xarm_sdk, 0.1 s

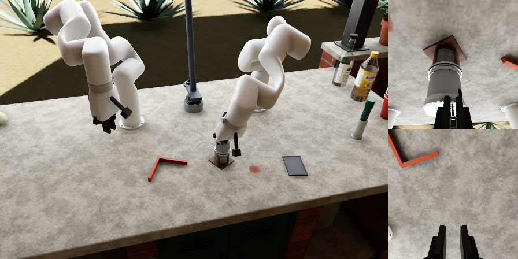R 431 -411 270, 0 0 -100, 72 -69 0, 17. L 470 9 159, -46 -5 -89, 2 -100 4, 6. Camera 1367 -335 930, -77 19 -61, 24 97 0
right.set_servo_cartesian([430.6, -411.1, 270.3, -179.9, 0.1, 46.4])
right.set_gripper_position(162)
left.set_servo_cartesian([469.6, 9.4, 159.3, 177.4, 27.4, 0.0])
left.set_gripper_position(56)

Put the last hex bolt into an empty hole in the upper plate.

right.set_servo_cartesian([430.5, -411.3, 270.2, -179.9, 0.1, 46.4])
left.set_servo_cartesian([472.4, 9.9, 157.9, 177.2, 31.0, -0.1])
left.set_gripper_position(0)
